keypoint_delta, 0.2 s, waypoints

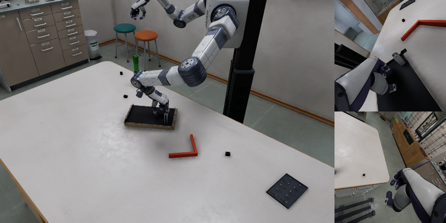R -195 516 1751, 0 100 0, -99 0 -16, 9, tips 17 30 106, 18 65 108, 6 44 74, -10 40 66, -21 39 59. L -31 812 1091, 2 100 -1, -99 2 13, 17, tips 15 -24 124, 15 -69 125, 7 -43 72, -10 -41 64, -21 -39 58. Base. Camera 856, 0 59 81, 100 0 0

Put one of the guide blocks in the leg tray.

R500500500504500500495500499t500500500i500500500m500500500r500501500l500499500 L500496499496500502505500500t500501500i500500500m500500500r500500500l500500500 B500500500
